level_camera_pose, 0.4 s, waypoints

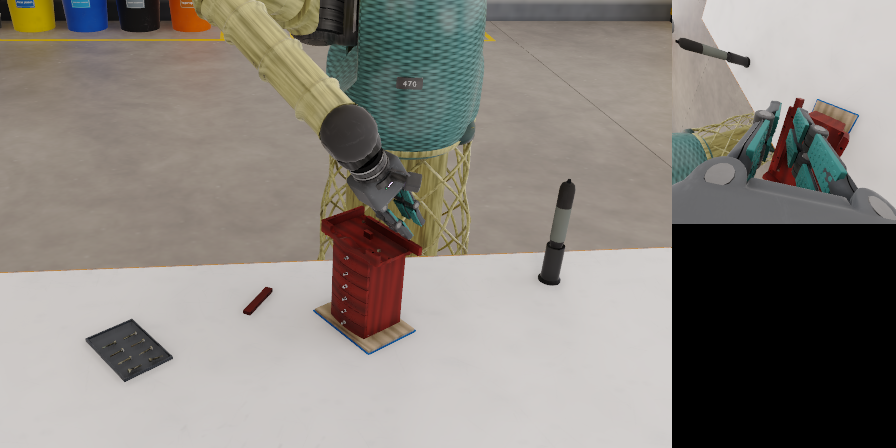R 136 600 1103, 45 82 35, -65 57 -51, 20. Base. Camera 854, 1 49 87, 100 -3 0
R534650526545582535435557449020 B500500500

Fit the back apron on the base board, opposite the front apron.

R531653536508599506422510438020
